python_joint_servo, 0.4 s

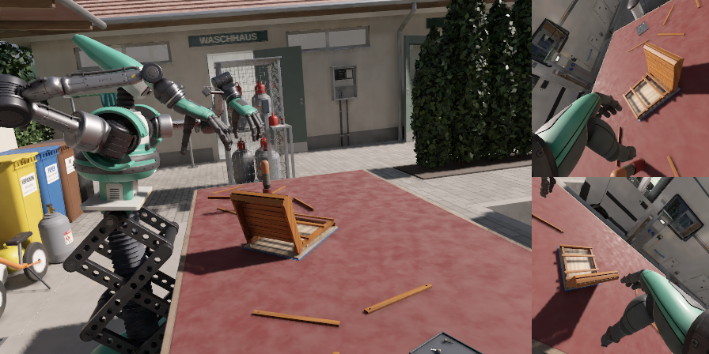R joints 65 137 -37 134 120 -56 11, 327 -391 353, 0 0 -100, 100 0 0, 96, tips 15 -12 123, 21 106 124, 4 106 125, -13 107 122, -28 104 102. L joints 94 21 -60 104 72 -92 28, 462 -43 334, 0 11 -99, -68 73 8, 73, tips 15 -3 124, 21 -91 126, 4 -92 125, -12 -92 122, -28 -94 108. Torso joints 230. Base. Camera 363 -1364 481, 12 97 -22, 99 -14 -9
right.servo_j([1.137, 2.385, -0.650, 2.336, 2.090, -0.979, 0.192])
right.gripper.move(0.096)
right.move_thumb(0.015, -0.012, 0.123)
right.move_index(0.021, 0.106, 0.124)
right.move_middle(0.004, 0.106, 0.125)
right.move_ring(-0.013, 0.107, 0.122)
right.move_little(-0.028, 0.104, 0.102)
left.servo_j([1.642, 0.374, -1.055, 1.807, 1.262, -1.610, 0.485])
left.gripper.move(0.073)
left.move_thumb(0.015, -0.003, 0.124)
left.move_index(0.021, -0.091, 0.126)
left.move_middle(0.004, -0.092, 0.125)
left.move_ring(-0.012, -0.092, 0.122)
left.move_little(-0.028, -0.094, 0.108)
torso.move(0.230)
base.move(0.000, 0.000, 0.000)

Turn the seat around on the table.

right.servo_j([1.134, 2.385, -0.653, 2.338, 2.086, -0.975, 0.193])
left.servo_j([1.554, 0.410, -1.024, 1.793, 1.461, -1.568, -0.038])
left.gripper.move(0.072)
left.move_thumb(0.015, -0.003, 0.125)
left.move_index(0.021, -0.090, 0.125)
left.move_middle(0.004, -0.091, 0.125)
left.move_ring(-0.012, -0.091, 0.122)
left.move_little(-0.028, -0.093, 0.109)
torso.move(0.231)
